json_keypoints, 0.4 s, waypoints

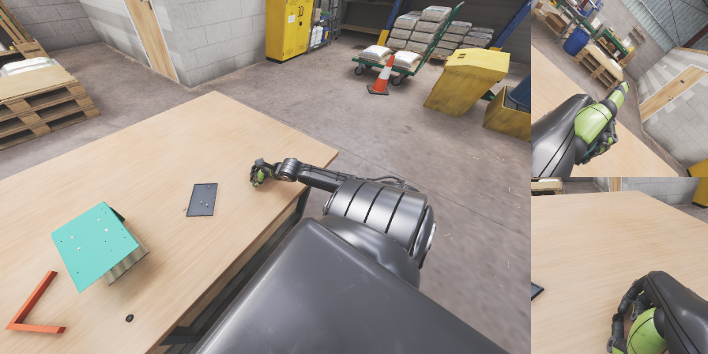R 440 -390 765, 35 44 -83, 79 -62 0, 4, tips 17 33 107, 18 59 107, 7 44 66, -10 41 59, -22 41 54. L 568 240 1122, 46 -88 -12, -88 -47 2, 0, tips 65 -96 80, 22 -36 65, 5 -34 70, -11 -34 72, -28 -40 76. Base. Head -49 49. Camera 73 -59 1364, 43 -49 -76, -75 -66 0
{"right": {"points": [398.0, -443.4, 864.1, 430.3, -382.8, 764.9, 448.9, -397.4, 764.9], "thumb": [17.4, 32.8, 106.5], "index": [18.3, 58.7, 107.5], "middle": [6.7, 44.0, 66.2], "ring": [-10.0, 41.4, 59.3], "little": [-21.5, 40.9, 53.6]}, "left": {"points": [512.2, 345.1, 1137.3, 558.8, 235.0, 1122.6, 576.5, 244.4, 1122.2], "thumb": [64.7, -95.7, 79.5], "index": [22.3, -35.5, 64.8], "middle": [5.2, -34.3, 69.9], "ring": [-11.0, -34.3, 72.1], "little": [-27.8, -39.9, 76.3]}, "base": [0.0, 0.0, 0.000], "head": [-0.853, 0.862]}

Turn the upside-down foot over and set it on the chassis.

{"right": {"points": [398.3, -442.4, 862.9, 432.0, -383.0, 763.7, 447.7, -395.4, 763.7], "thumb": [17.0, 34.0, 105.3], "index": [19.2, 55.4, 106.0], "middle": [6.7, 44.1, 66.2], "ring": [-10.4, 41.4, 59.5], "little": [-20.7, 40.2, 53.9]}, "left": {"points": [511.9, 345.1, 1138.9, 558.5, 235.1, 1123.2, 576.1, 244.5, 1122.8], "thumb": [64.6, -95.8, 79.5], "index": [22.4, -36.7, 61.5], "middle": [5.3, -36.4, 63.3], "ring": [-11.3, -35.4, 67.3], "little": [-27.9, -39.7, 74.0]}, "base": [0.0, 0.1, 0.000], "head": [-0.850, 0.862]}
